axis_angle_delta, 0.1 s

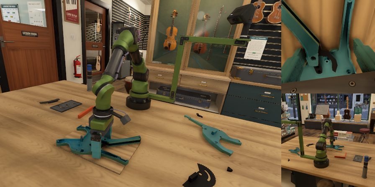R 476 50 22, 1 0 -100, 97 22 1, 92. Camera 854 318 388, -89 -32 -31, -37 93 9

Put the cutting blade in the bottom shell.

position: 0.0 0.0 1.0
